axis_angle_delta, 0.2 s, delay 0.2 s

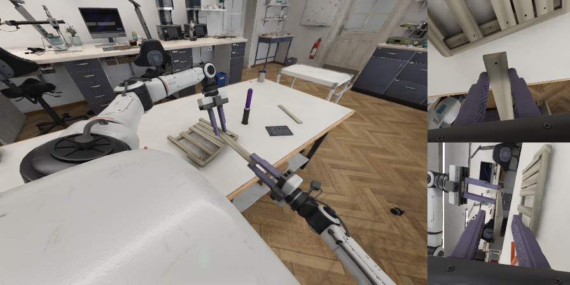R 448 278 899, 0 100 1, 0 1 -100, 43. L 449 487 913, 0 -43 -90, 100 0 0, 33. Base. Head 55 42. Camera 118 69 1322, 43 61 -67, 82 -57 0

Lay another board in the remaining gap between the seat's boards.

right position: 0.0 0.0 0.0; gripper: 2.9
left position: 0.0 0.0 0.0; rotation: -1.00 -0.08 -0.02 0.1; gripper: 0.0
base: 0.0 0.0 0.0
